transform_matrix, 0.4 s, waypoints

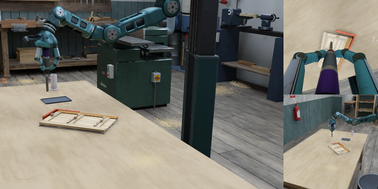R 675 220 261, 1 4 -100, -67 -74 -4, 23, tips 0 -20 151, 17 10 151, -17 10 150. Base. Camera 550 1946 593, -17 -95 -26, -99 17 3
matrix: 0.743 -0.669 0.014 0.675 -0.669 -0.742 0.040 0.220 -0.017 -0.039 -0.999 0.261; gripper: 0.023; thumb: 0.000 -0.020 0.151; index: 0.017 0.010 0.151; middle: -0.017 0.010 0.150
base: 0.000 0.000 0.000

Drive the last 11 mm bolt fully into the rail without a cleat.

matrix: 0.743 -0.669 0.014 0.675 -0.669 -0.742 0.040 0.220 -0.017 -0.039 -0.999 0.190; gripper: 0.008; thumb: 0.002 0.004 0.137; index: -0.006 -0.013 0.132; middle: -0.005 -0.008 0.141
base: 0.000 0.000 0.001
